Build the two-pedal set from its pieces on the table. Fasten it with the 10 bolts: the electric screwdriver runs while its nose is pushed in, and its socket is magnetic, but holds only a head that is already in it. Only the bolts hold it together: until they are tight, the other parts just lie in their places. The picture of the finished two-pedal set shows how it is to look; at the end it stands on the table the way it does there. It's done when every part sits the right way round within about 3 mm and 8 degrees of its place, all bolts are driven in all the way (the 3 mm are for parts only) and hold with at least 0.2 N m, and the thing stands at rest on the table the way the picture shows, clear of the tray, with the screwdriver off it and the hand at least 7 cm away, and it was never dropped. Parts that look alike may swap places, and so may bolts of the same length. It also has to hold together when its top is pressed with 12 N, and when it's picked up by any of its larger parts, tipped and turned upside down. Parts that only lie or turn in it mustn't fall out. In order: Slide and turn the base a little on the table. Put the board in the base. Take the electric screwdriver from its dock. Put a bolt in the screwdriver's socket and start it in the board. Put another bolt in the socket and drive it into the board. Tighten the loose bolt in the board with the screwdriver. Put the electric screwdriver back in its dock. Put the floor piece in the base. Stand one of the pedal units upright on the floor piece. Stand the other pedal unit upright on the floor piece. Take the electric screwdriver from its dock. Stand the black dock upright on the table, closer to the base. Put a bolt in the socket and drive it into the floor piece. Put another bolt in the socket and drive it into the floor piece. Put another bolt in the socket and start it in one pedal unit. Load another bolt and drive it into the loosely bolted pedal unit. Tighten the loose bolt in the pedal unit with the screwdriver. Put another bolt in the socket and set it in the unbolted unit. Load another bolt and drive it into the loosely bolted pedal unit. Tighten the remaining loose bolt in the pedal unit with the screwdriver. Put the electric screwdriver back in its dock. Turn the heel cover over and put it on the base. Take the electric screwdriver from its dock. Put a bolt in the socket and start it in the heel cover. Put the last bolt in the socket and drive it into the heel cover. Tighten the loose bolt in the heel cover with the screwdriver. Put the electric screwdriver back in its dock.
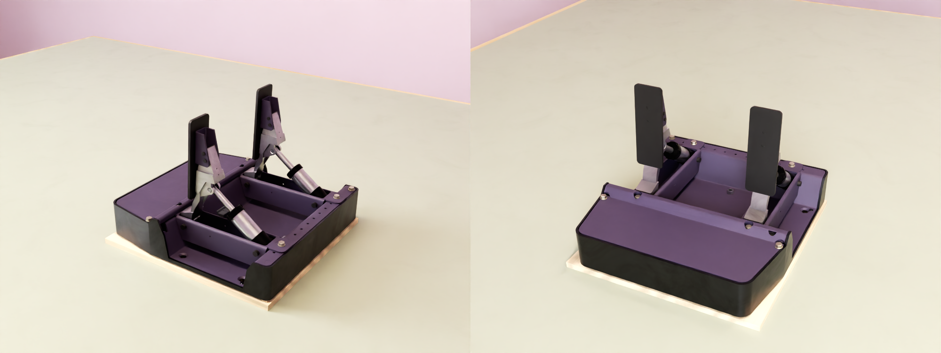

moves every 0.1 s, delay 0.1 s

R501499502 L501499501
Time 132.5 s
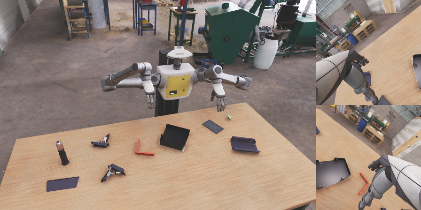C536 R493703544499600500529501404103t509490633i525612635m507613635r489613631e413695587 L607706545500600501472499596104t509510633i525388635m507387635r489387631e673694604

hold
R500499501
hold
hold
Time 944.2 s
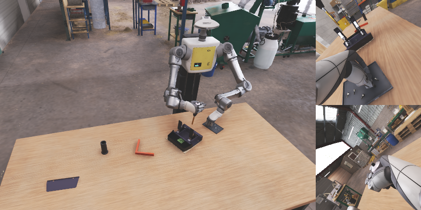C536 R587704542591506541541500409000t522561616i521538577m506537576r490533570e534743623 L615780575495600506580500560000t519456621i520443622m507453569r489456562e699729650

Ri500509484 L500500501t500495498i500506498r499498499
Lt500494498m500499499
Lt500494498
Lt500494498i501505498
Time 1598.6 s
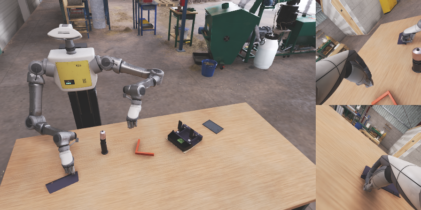C536 R374780453507598484542482411000t519547622i520558624m507549568r489547560e288747533 L465717493500600500517500598000t519454622i520444623m507452570r489455563e501683599

Rt503519490
Rt503519490
Rt503519490
Rt503519490
Rt503519490
Rt503519491
Rt503519491
Rt503519491
Rt503519490
Rt503519490
Rt503518490
hold
hold
hold
Ri504479484
hold
hold
Rt503518491
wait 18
R497501501500499500500i504478483
R495501503500497500500
R491501505500494500500
R487501507500491500500
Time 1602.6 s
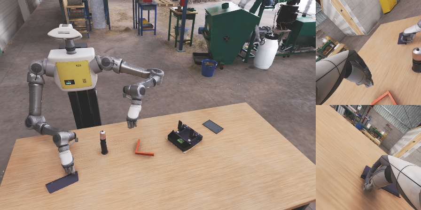C536 R374780453508598484544482412000t519547622i520558624m507549568r489547560e286747533 L465717493500600500517500598000t519454622i520444623m507452570r489455563e501683599

R483501508500487500500
R480501509500484500500
R478500510500483500500
R477500509501483500500
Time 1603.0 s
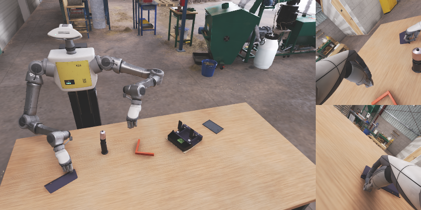C536 R367780457511598485561482423000t519547622i520558624m507549568r489547560e271744532 L465717493500600500518500598000t519454622i520444623m507452570r489455563e501683599

R477500507501482500500
R476501506501482500500
R475501505501482500500t504518492
R475500504501482500500
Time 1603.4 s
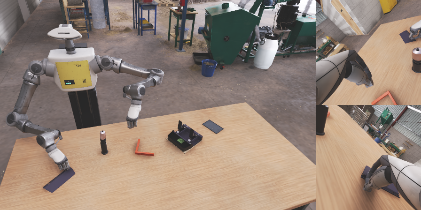C536 R358780460513598489579483441000t519547622i520558624m507549568r489547560e256734527 L465717493500600500517500598000t519454622i520444623m507452570r489455563e501683599

R475501501501482499500e470460478
R476500500501482499500t504518491
R475500498501482500500
R475501496501482500500t502520488i503482489
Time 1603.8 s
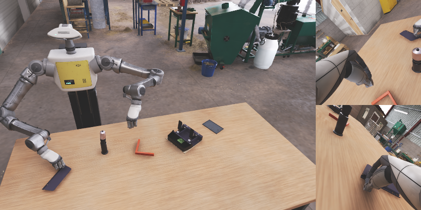C536 R350780461516598492590482460000t519547623i521556622m507549568r489547560e246721521 L465717493501600500517500598000t519454622i520444623m507452570r489455563e501683599

R475499494500483500500t502520489
R475499493500483500500t502520489
R477498492501483500500t502520490
R478498491501482500500t502520490
